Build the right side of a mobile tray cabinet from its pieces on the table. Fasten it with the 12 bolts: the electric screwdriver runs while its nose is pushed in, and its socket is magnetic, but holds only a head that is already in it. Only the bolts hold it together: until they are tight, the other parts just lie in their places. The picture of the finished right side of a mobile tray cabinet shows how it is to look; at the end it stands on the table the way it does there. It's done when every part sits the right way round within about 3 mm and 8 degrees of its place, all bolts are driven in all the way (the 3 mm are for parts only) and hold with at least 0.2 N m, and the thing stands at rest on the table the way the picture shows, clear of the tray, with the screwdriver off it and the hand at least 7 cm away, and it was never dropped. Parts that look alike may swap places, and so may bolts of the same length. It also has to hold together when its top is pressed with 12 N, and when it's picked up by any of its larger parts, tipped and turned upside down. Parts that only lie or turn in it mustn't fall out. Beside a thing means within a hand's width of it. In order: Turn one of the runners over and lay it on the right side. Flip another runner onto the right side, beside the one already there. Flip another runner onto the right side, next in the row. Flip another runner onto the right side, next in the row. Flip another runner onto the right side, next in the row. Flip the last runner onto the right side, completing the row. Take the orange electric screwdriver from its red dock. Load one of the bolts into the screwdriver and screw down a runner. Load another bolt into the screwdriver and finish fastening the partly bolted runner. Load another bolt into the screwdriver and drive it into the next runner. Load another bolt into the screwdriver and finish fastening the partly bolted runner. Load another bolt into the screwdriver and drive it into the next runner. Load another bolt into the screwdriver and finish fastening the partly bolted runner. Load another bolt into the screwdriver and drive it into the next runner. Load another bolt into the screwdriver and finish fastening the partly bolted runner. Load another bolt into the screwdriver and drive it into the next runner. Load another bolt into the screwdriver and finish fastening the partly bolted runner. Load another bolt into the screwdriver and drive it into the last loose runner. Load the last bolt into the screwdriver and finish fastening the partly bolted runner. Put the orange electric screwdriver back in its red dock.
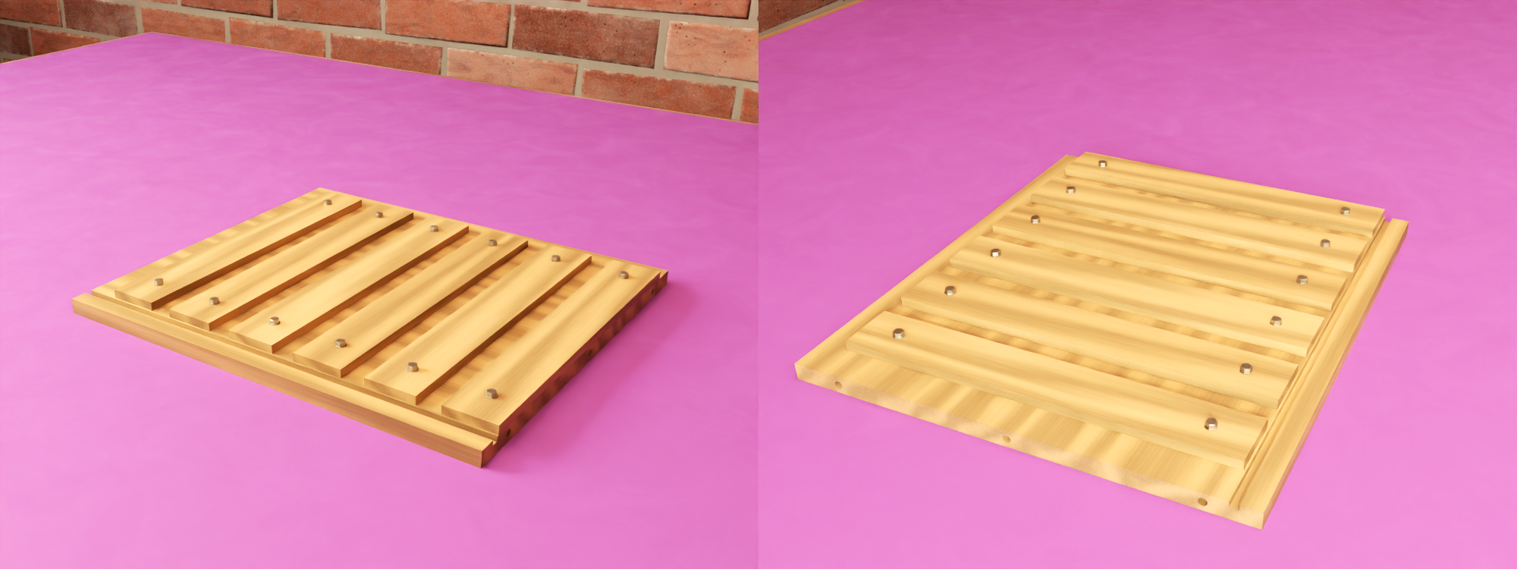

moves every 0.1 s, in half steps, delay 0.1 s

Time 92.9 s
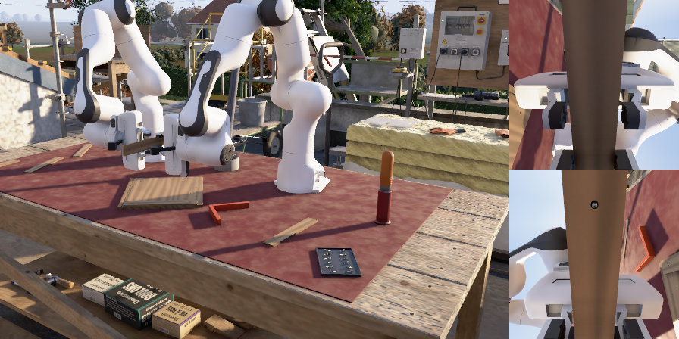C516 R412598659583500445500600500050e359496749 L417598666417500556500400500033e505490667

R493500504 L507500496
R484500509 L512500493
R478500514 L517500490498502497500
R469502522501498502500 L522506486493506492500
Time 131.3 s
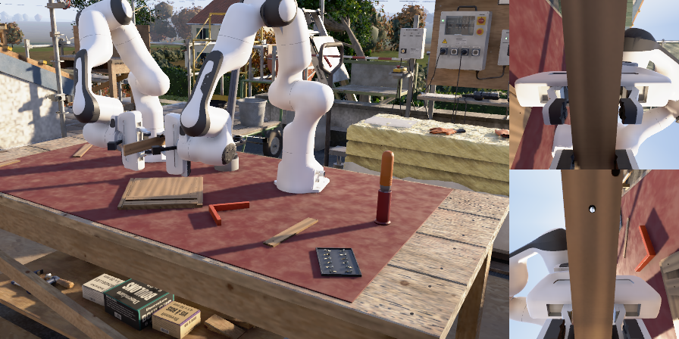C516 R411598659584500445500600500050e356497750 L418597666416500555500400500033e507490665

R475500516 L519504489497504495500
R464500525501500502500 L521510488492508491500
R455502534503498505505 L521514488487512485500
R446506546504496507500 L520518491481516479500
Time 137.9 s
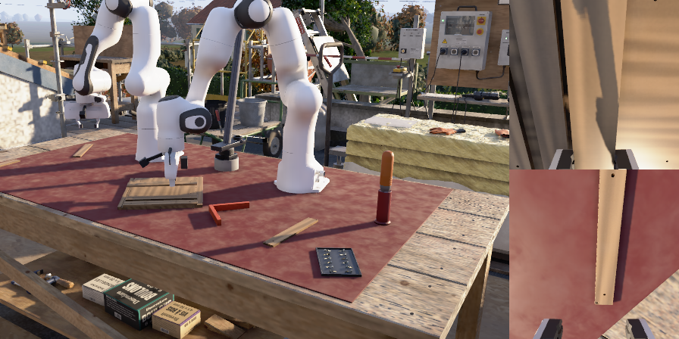C516 R306621834500600500400500490055e370482799 L429634663501600500491500600033e495492681

L501524502
L501526502
L501526502498500501500
L500520500
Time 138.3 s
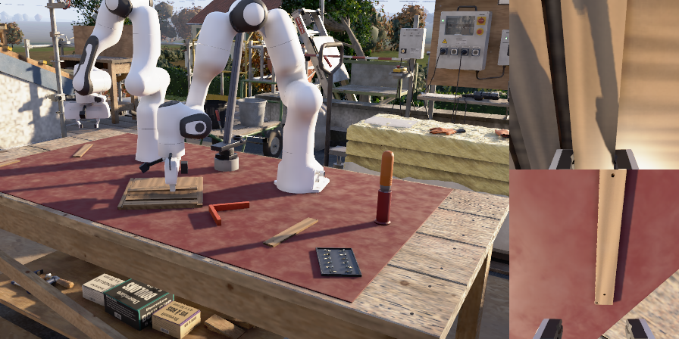C516 R306621834500600500400500490055e370482799 L429639664501600500491500600033e491495680

L500514500
L499510498
L500508500
hold
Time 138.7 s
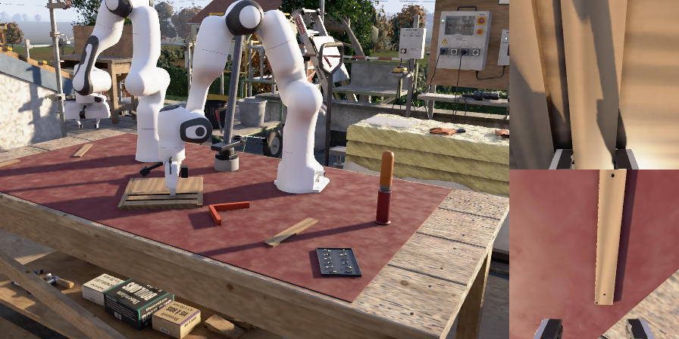C516 R306621834500600500400500490055e370482799 L429642664500600500491500600033e488497680

L501502502
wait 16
L502502499500500500515
L502502499500500500506
hold
hold
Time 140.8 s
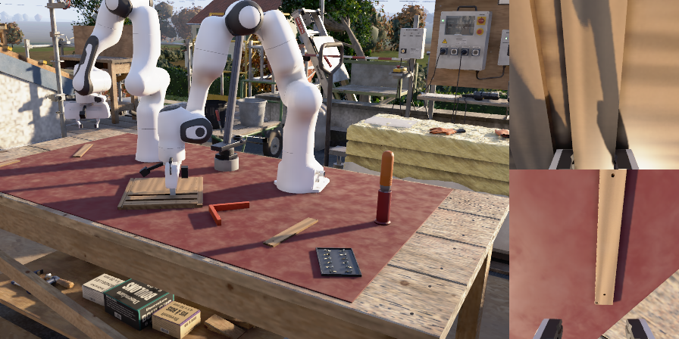C516 R306621834500600500400500490055e370482799 L429642664500600499491501600033e488497680

L498500501
hold
hold
hold
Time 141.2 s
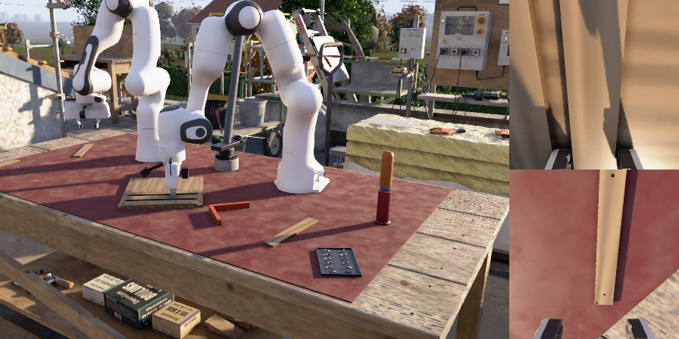C516 R306621834500600500400500490055e370482799 L429643664500600499491501600039e488498680

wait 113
R499502498500500500495
R499508494 L500496500
R497516486 L500490500
R493526474500502500500 L500480500
R488536466 L500474500
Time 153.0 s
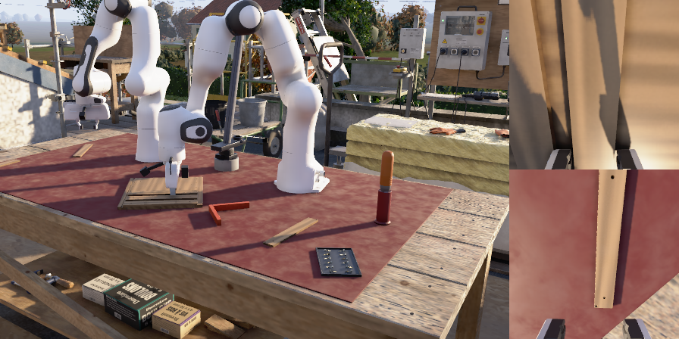C516 R306622832501600500400501490050e368483799 L429642664500600499491501600039e489497680

R485550458500504500500 L500464500504498500500
R484556456 L500456500507496501516
R488552463 L501450497517490502500
R493542476501502502500 L503448496527486503500
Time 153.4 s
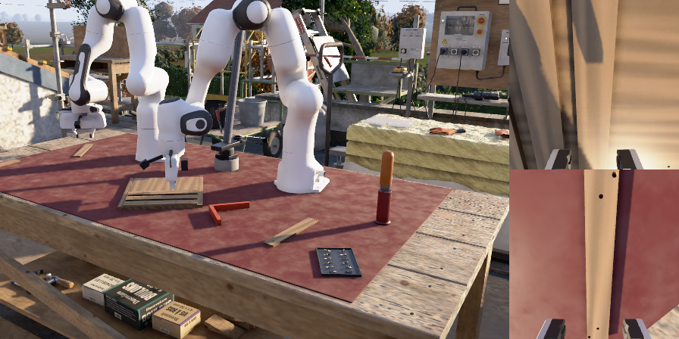C516 R303632824501600500400501493050e357487800 L429634664500600502489498599040e495493680

R497538486 L502450495536480507500
R499536494 L501454497545474511500
R500530500 L502460495552470515500
R500522500 L501460493556468519500
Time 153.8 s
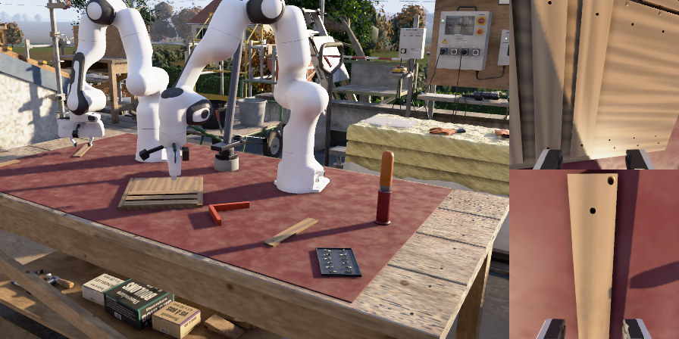C516 R302640821500600500400500494050e347492801 L429624663492596526477473593055e504488677

R500516500 L501460493558466522500
R500512500500500500460 L499458494556466526500
R501506502500500500460 L498458492553466530500
R500502500500500500460 L499458489554466534500
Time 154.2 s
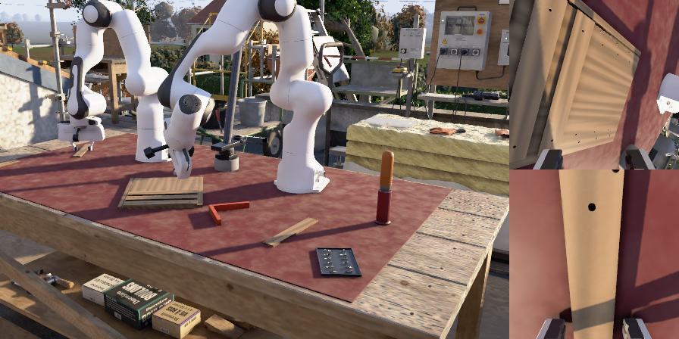C516 R302644821500600500400500494050e343495803 L430616662468576556464435567055e510487674

L499456487554464539500
R500500500500500500465 L499454487551464542500
L499456487544466542500
L499462487538470538500
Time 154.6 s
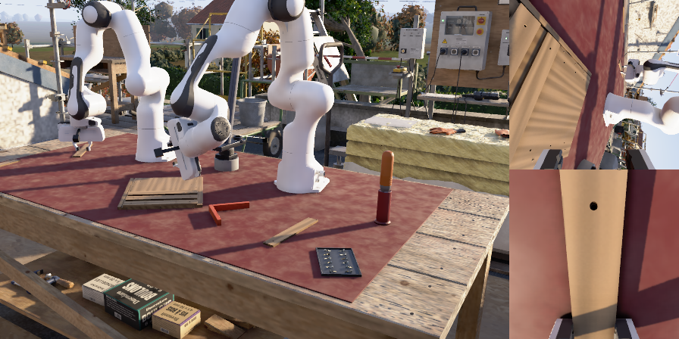C516 R302645821500600500400500494033e343495803 L429606660436539566474408530055e513487669

L502470487532476532500
L504478491525480527500
L502484495515486519500
L502490495509492511500
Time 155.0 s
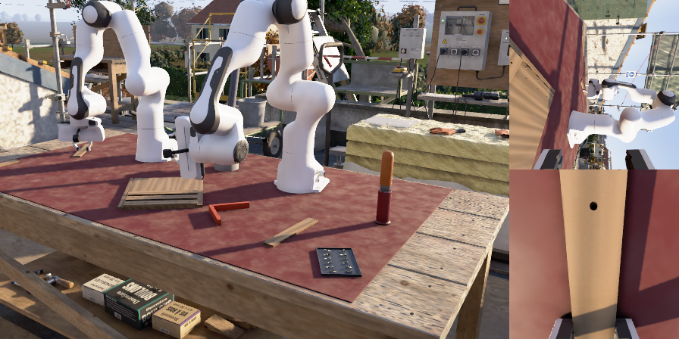C516 R302645821500600500400500494033e343495803 L429599658419507558494400505055e513489663

L501496497506496506500
hold
hold
hold
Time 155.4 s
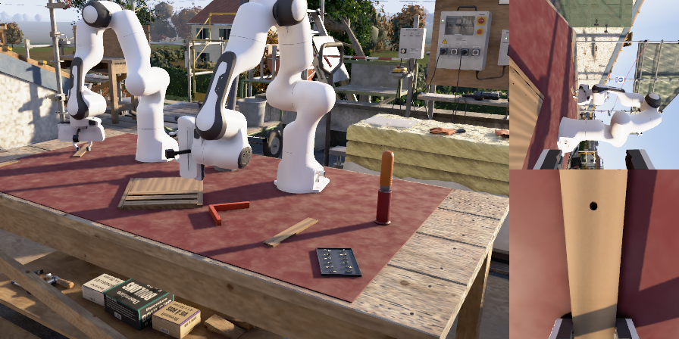C516 R302645821500600500400500494033e343495803 L429598657416500555500400500055e512489661

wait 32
R500498500
R500494500
R500488500 L503500501
R500480500
R501472497 L502500499
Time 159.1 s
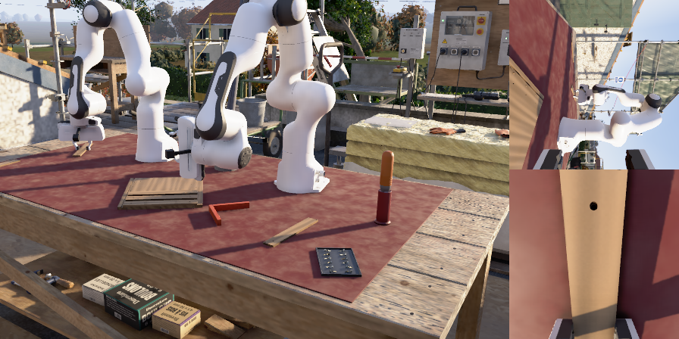C516 R302643821500600500400500494033e344494803 L430598657416500555500400500055e512489661

R502464495
R502460487500500496500 L502500499
R506458474501502493500 L502500499
R509460458501504490500
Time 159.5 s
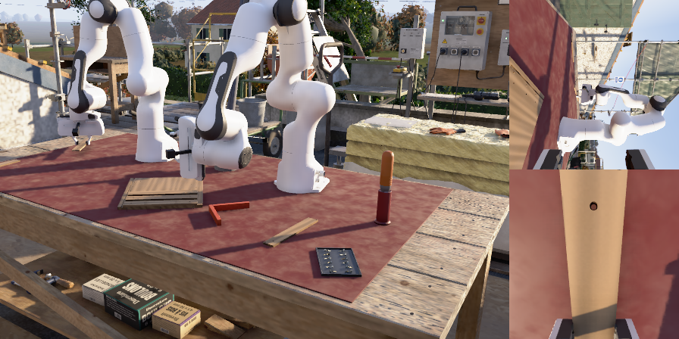C516 R302636819501600500400501494033e351489799 L430598657416500555500400500055e513489661

R511466441499506487500
R512472427499506482500
R512478415498506480500
R513482408500508479500
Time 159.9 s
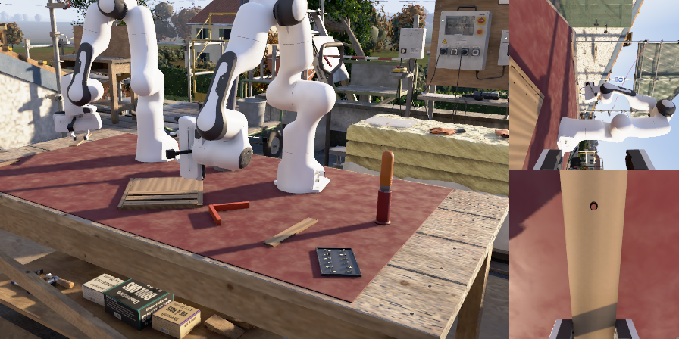C516 R304629808510599500401510498033e361484794 L430598657416500555500400500055e513489661

R511484402499508478500
R508484397498508476500
R509484394496508477500
R512484395496508477500
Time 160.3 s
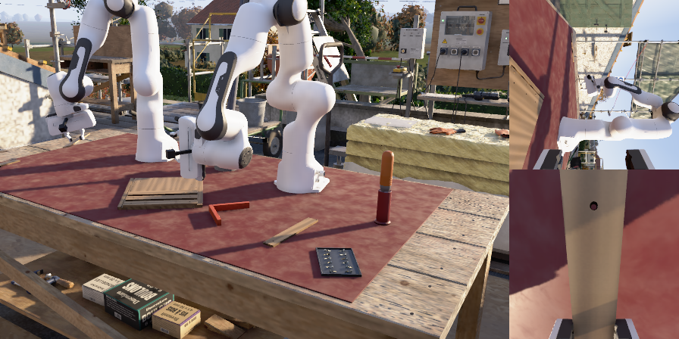C516 R307625788526597499404526505033e365483789 L430598657416500555500400500055e513489661

R518484401496510477500
R525486401496510477500
R531486400494508478500
R539486398493508476500
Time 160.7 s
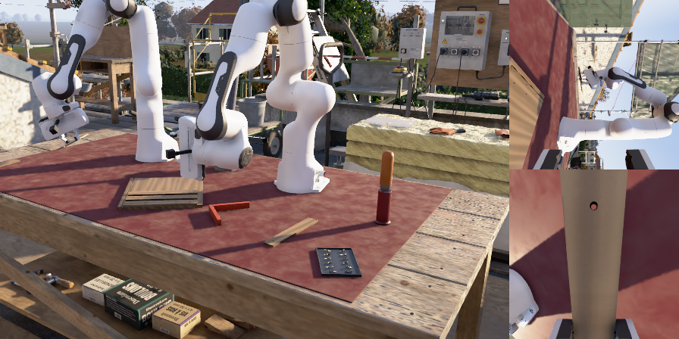C516 R311622766541591496410541511033e364484784 L430598657416500555500400500055e513489661

R547486400493510476500
R553486406493510476500
R557486413493510476500
R560486418493510476500
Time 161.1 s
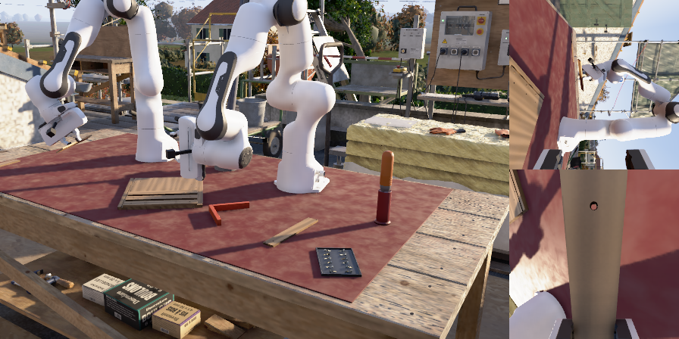C516 R320619746555583491419556515033e363484779 L430598657416500555500400500055e513489661

R565484420493510476500
R573484422492510477500
R580484425492510477500
R584484430492510477500
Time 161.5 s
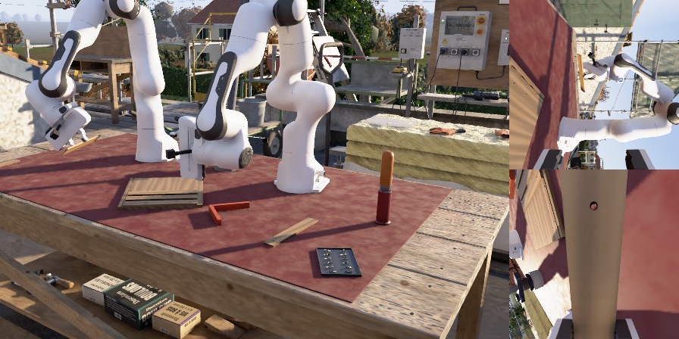C516 R334616729567572484430569518033e364485776 L430598657416500555500400500055e513489661

R585482431492512477500
R582482433492512477500
R577484434490510478500
R575484433490510478500
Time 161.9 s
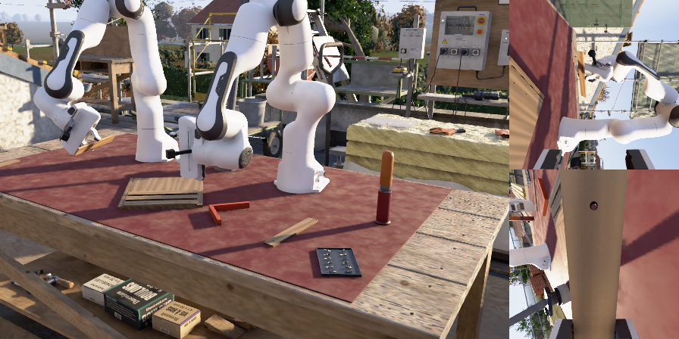C516 R352612715576560475444580520033e367484773 L430598657416500555500400500055e513489661

R575482430490510478500
R577482425489510476500
R576482423489512476500
R574482424490512478500
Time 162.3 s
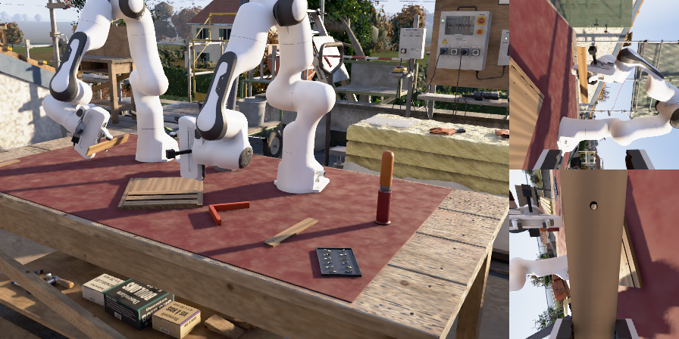C516 R368609700583545467458589517033e367485769 L430598657416500555500400500055e513489661

R573482427488512479500e490510478
R573484429488512479500
R573482429488512479500
R573482427488510479500
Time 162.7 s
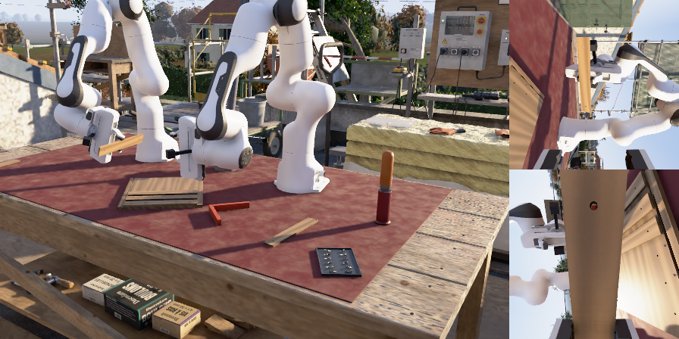C516 R384605685586529458474596513033e365488763 L430598657416500555500400500055e513489661

R575480426487512480500
R575482430487512482500
R570484438490512483500
R559488446491510484500
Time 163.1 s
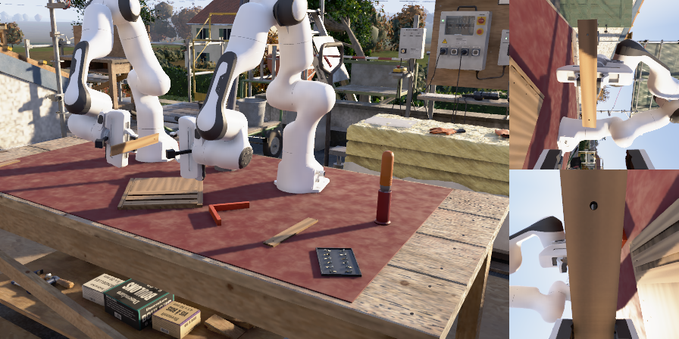C516 R400601670586513451489599506033e363491756 L430598657416501555500400500055e513489661

R545488458490508487500
R535490469492506491500
R522494478497504495500
R514498485498504497500
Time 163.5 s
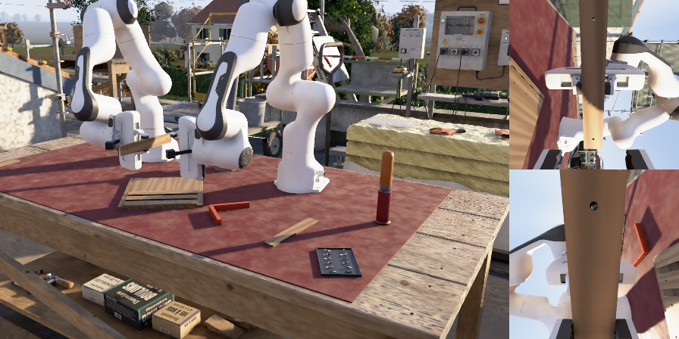C516 R409599661584503446498600501033e361495750 L430598657416501555500400500055e513489661

hold
hold
hold
hold
hold
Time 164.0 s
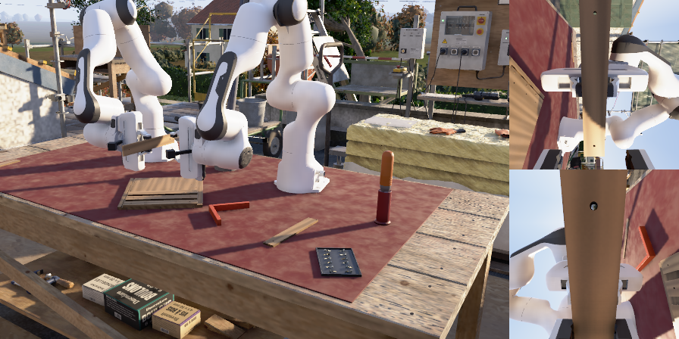C516 R412598659583500445500600500033e361496749 L430598657416500555500400500055e513489661

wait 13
L498500501500500500495
L494500506
L484500512
L475500516
L469498522
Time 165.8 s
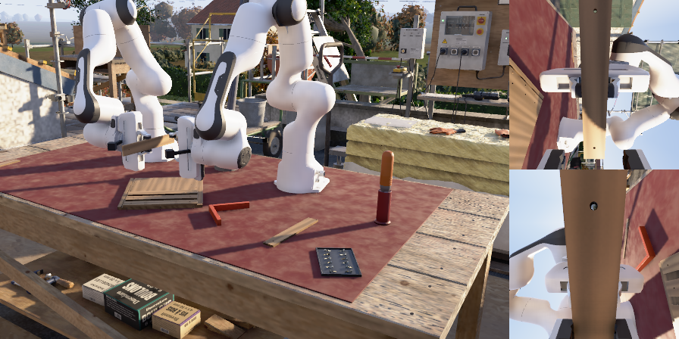C516 R412598659583500445500600500033e361496749 L428598658416500555500400500050e512489662

L466500526
L465500524
L466500521498500501500
L471498518
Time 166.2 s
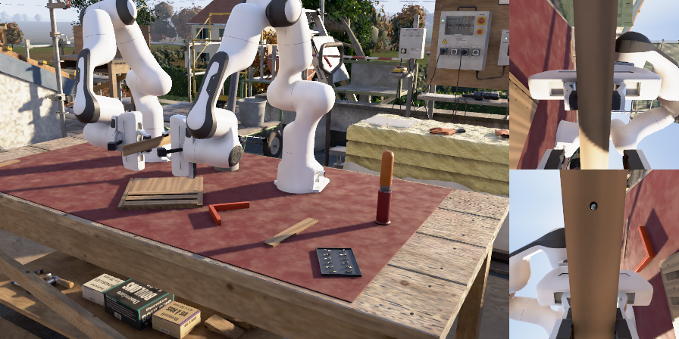C516 R412598659583500445500600500033e361496749 L421598663417500555500400500050e509490663

L480500513
L487498510
L492500507
hold
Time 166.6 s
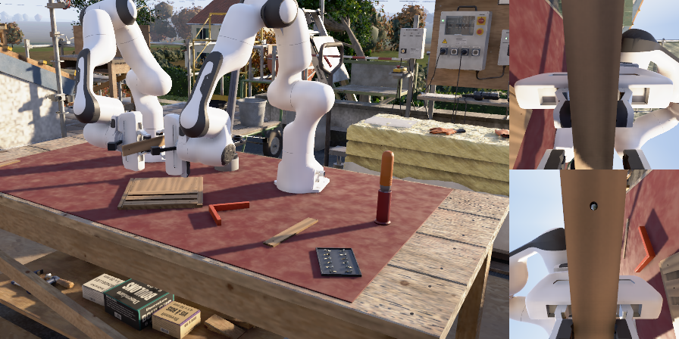C516 R412598659583500445500600500033e361496749 L417598666417500555500400501050e507491663

hold
L499500498
L499500498500500500460
L500500500500500500460
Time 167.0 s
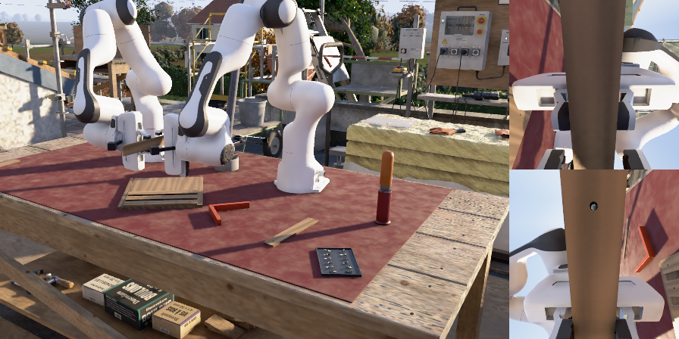C516 R412598659583500445500600500033e361496749 L416598666417500555500400501050e507491663

L500500500500500500460
L500500500500500500460
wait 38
R500500500500500500517
hold
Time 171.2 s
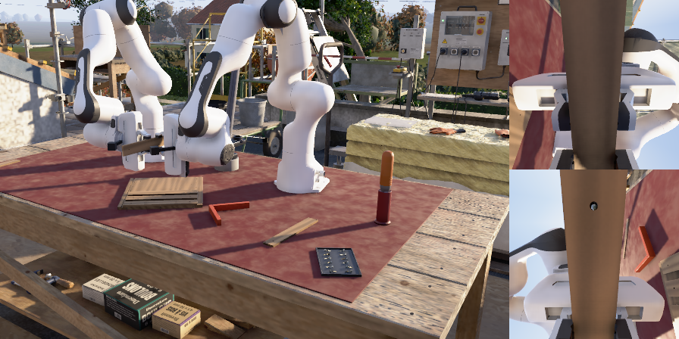C516 R412598659583500445500600500033e361496749 L416598666417500555500400501033e507491663

hold
hold
R498500501 L502500499
R495500503 L505500497
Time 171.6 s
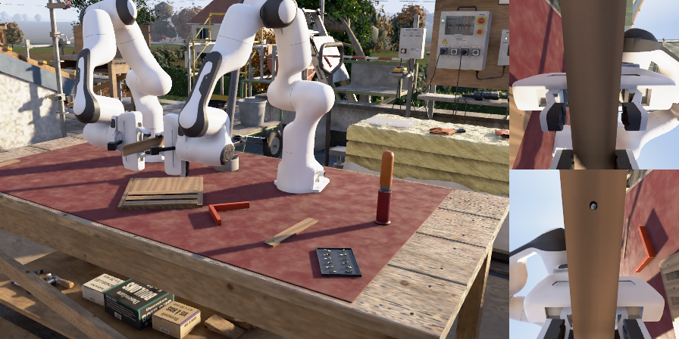C516 R412598659583500445500600500050e361496749 L416598666417500555500400501033e507491663

R489498509 L510500494
R482498513 L516500491499502498500
R471500518 L519504489497504495500
R462502526501498502500 L522508490491508489500
